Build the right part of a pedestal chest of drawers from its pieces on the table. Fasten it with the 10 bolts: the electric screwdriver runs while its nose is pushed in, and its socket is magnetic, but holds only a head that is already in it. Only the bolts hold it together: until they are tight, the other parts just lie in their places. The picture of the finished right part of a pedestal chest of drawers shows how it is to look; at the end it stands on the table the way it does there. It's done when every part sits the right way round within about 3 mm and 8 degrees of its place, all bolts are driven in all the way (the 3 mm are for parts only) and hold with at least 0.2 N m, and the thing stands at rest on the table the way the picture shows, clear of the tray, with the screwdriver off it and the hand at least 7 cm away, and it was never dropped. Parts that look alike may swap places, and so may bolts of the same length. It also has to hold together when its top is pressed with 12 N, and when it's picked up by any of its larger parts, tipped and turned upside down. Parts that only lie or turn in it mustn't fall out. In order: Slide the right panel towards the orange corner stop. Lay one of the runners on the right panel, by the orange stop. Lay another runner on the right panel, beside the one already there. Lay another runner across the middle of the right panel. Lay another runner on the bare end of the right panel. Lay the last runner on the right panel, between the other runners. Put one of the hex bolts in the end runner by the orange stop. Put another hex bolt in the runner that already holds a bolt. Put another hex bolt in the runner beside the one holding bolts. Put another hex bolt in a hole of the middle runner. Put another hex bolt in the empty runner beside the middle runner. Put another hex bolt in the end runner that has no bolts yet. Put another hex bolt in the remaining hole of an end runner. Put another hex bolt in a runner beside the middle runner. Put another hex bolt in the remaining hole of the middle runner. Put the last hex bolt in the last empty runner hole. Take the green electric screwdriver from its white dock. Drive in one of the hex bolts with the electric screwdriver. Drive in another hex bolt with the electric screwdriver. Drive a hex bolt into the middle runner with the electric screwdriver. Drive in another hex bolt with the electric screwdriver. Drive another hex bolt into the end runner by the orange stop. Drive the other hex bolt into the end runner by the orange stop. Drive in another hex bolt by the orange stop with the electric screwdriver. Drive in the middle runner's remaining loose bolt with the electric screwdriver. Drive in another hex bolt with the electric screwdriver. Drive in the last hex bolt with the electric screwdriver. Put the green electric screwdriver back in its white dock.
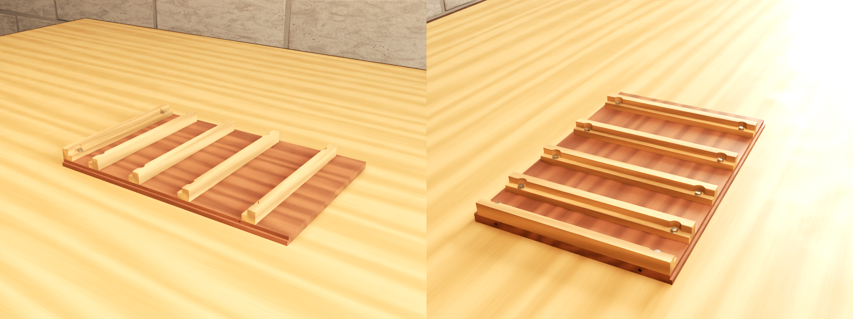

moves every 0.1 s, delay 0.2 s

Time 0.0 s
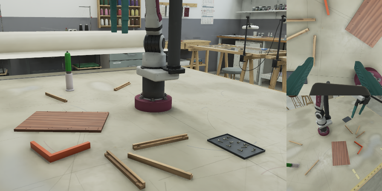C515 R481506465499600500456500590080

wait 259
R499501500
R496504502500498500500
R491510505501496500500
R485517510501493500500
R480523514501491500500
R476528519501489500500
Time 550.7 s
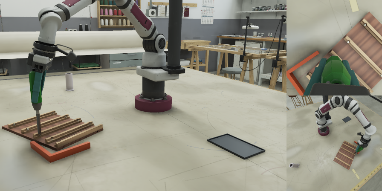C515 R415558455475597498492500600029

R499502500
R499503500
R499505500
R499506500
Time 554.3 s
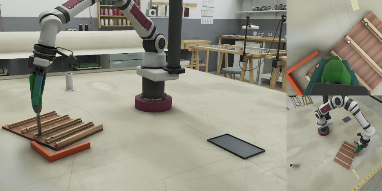C515 R415560455475597498491500600029

R498504500
hold
R499504500
hold
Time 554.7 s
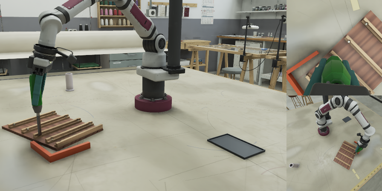C515 R415560455475597498492500600029

hold
R500503501
hold
R500504500
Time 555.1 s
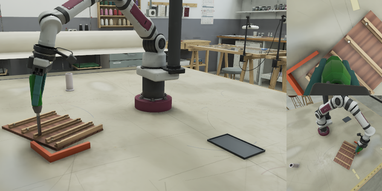C515 R415560455475597498492500600029

hold
hold
hold
hold
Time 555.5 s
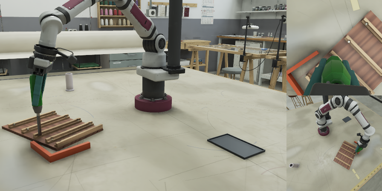C515 R415560455475597498491499600029

hold
hold
hold
hold
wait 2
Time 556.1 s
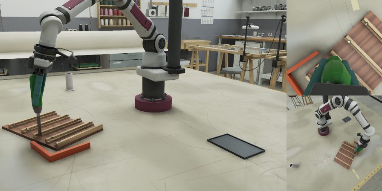C515 R415560455475597498491500600029

hold
hold
hold
hold
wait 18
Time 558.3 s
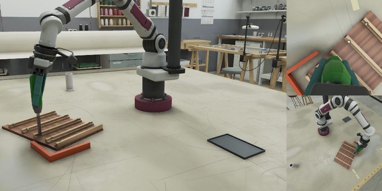C515 R415560455475597498491500600029

hold
hold
hold
hold
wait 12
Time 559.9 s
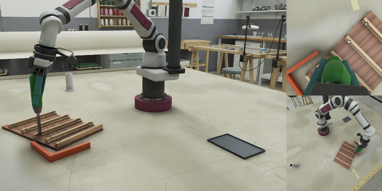C515 R415560455475597498491500600029

hold
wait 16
R499503500
R499502500
R500500500
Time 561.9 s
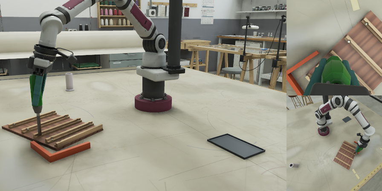C515 R415560455475597498491499600029

R501498500499500502500
R503498500499500503500
R503498500500500503500
R504498500500500504500
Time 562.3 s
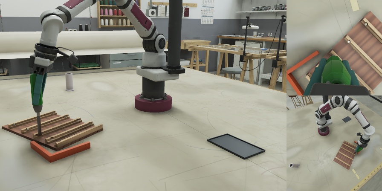C515 R416560455473596498492500600029

R505498500499500505500
R505498500499500505500
R504499500500500504500
R505498500500500504500
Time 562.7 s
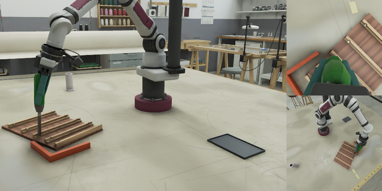C515 R417560455466594497491500600029

R506498501500500504500
R506499501500500504500
R505500501500500504500
R505500501500500504500
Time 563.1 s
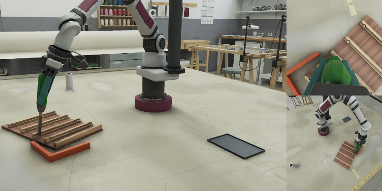C515 R419560456459591496491500600029

R505500501500500504500
R505500500500500504500
R506499500500500504500
R506499501500500504500
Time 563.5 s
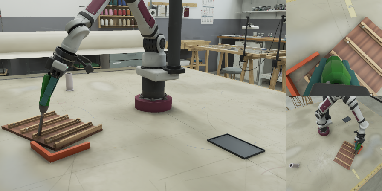C515 R421560456453588496491500600029

R505499501500500505500
R505500501500500504500
R505500501500500505500
R506500500500501505500
